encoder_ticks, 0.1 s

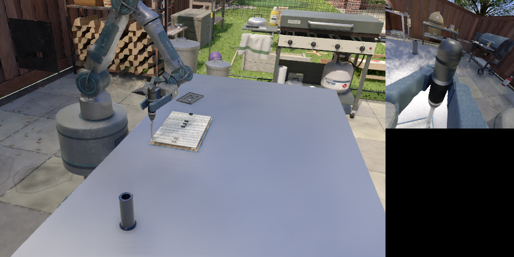R joints -3 21 126 -63 89 -30, 372 -206 177, -33 -91 -26, -94 34 0, 27. Torso joints 6. Base. Camera 831 -1269 668, -21 87 -45, 97 26 4
2018,2292,3479,1328,3060,1710,27,6,0,0,2048

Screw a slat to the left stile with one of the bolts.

2017,2295,3480,1329,3058,1715,0,6,0,0,2048
